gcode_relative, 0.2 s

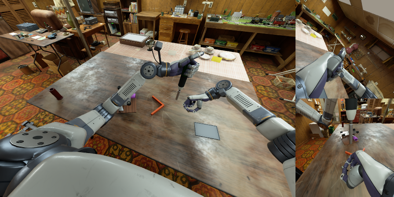R 525 -68 141, -62 13 -77, 19 98 2, 0, tips 19 41 105, 19 54 107, 7 45 63, -10 43 56, -22 41 51. L 527 -47 416, -25 -97 -5, -97 25 -5, 0, tips 54 -100 78, 23 -37 61, 5 -31 62, -11 -28 58, -28 -41 72. Base. Head 22 49. Camera 122 29 657, 60 24 -76, 37 -93 0

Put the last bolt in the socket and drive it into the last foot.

T1 G91 G1 X1.3 Y7.6 Z5.6 A0.4 B3.7 C-7.1 S0.3
